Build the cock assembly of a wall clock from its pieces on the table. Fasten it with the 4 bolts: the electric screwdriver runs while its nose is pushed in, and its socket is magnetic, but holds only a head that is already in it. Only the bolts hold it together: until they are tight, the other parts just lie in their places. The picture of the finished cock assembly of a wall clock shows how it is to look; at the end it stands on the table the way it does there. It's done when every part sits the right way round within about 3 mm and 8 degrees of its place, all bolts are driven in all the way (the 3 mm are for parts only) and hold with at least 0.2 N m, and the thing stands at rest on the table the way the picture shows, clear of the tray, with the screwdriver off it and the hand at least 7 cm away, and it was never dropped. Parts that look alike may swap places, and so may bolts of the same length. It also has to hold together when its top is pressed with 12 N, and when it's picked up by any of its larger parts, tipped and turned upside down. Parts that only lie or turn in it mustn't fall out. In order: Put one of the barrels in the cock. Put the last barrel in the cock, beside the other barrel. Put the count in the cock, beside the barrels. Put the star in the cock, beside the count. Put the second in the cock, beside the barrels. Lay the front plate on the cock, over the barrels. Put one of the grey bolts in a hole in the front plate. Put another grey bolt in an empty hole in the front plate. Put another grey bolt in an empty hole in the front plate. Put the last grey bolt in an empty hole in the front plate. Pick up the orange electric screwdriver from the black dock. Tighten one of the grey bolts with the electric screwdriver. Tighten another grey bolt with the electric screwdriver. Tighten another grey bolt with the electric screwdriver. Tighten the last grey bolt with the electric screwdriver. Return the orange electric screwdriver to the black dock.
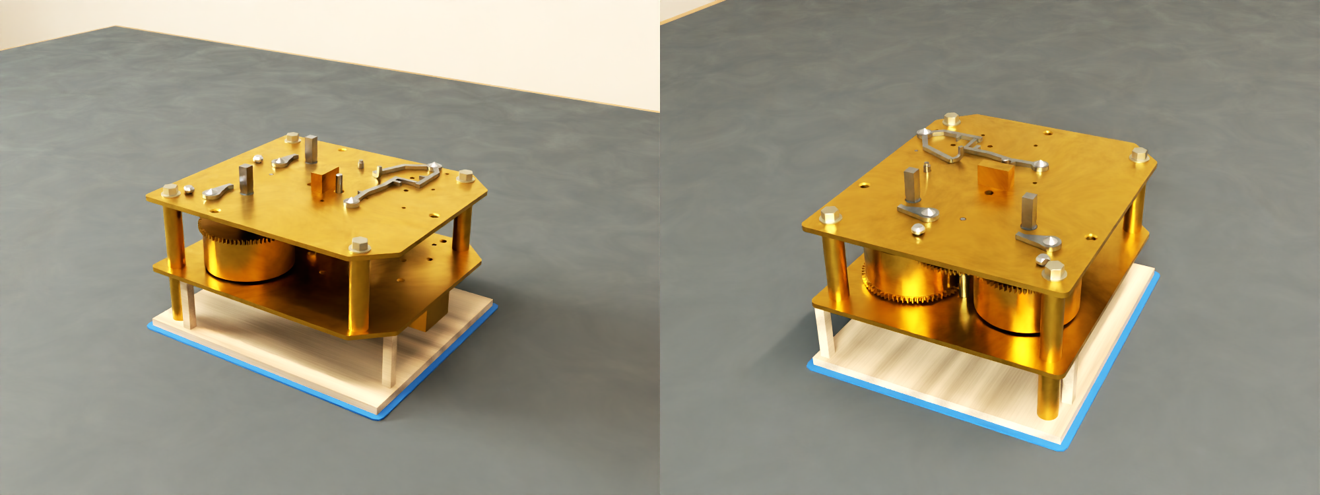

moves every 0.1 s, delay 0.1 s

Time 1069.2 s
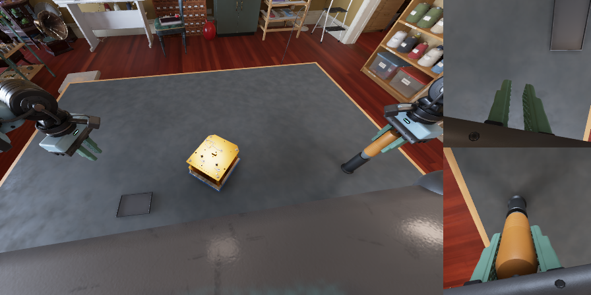C555 R637606326499600499488500599036e650541251 L404607316500600500488500401017e369544248

hold
hold
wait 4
R501499501501500500522
R501500501
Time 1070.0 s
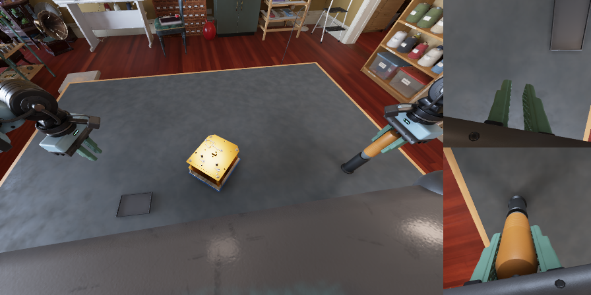C555 R637607326499600500488500599037e650541251 L404607316500600500488500401017e369544248

R500501500
hold
hold
R500498500
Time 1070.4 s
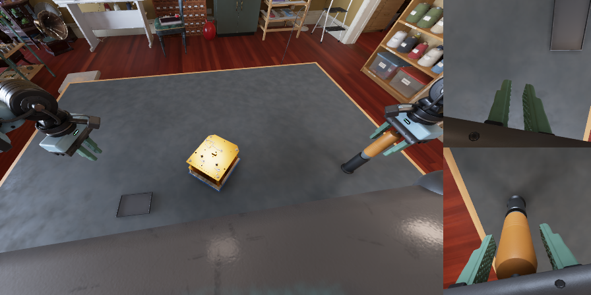C555 R637607326499600500488500599058e650541251 L404607316500600500488500401017e369544248

R500495500
R500490500
R500485500
R500480500
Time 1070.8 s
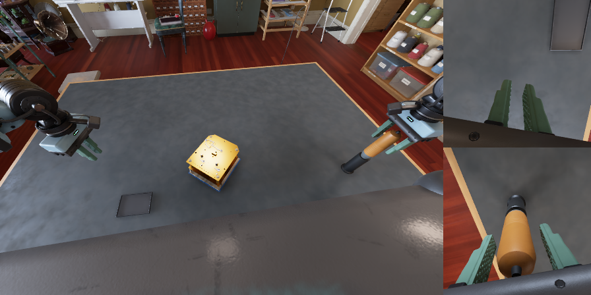C555 R637604326499600500488500599058e650541250 L404607316500600500488500401017e369544248

R500476500
R500474500
R500474500
R500476499
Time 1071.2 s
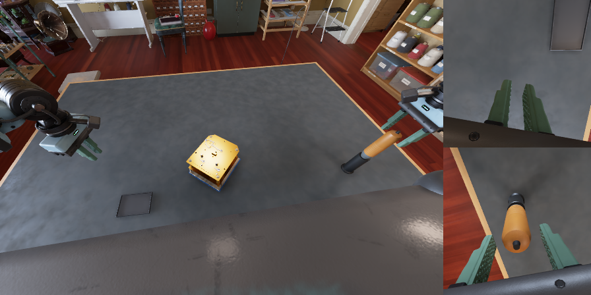C555 R637593326499600500488499599058e650540250 L404607316500600500488500401017e369544248

R499479499
R499483500
R500489501
R500495500
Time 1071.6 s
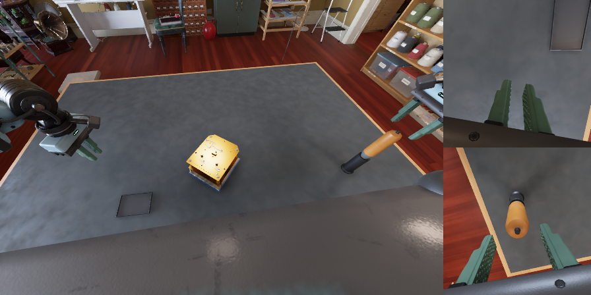C555 R637585326499600500488499599058e650539250 L404607316500600500488500401017e369544248

hold
hold
hold
hold
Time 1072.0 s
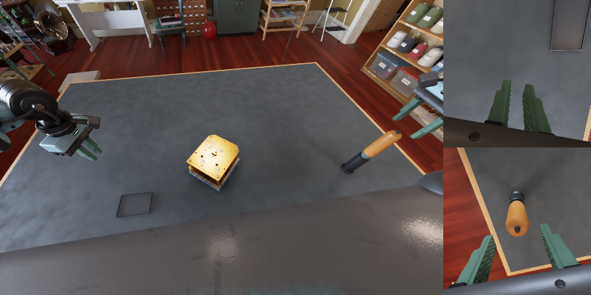C555 R637584326499600500488500599058e650539250 L404607316500600500488500401017e369544248

hold
hold
hold
hold
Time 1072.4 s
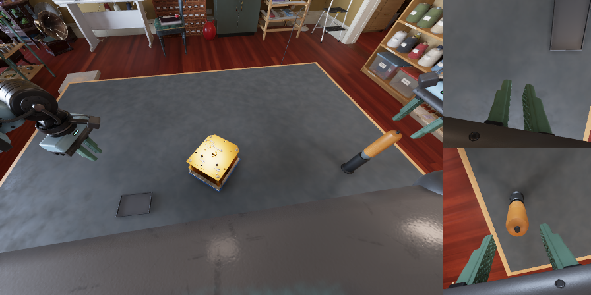C555 R637584326499600500488500599058e650539250 L404607316500600500488500401017e369544248

done
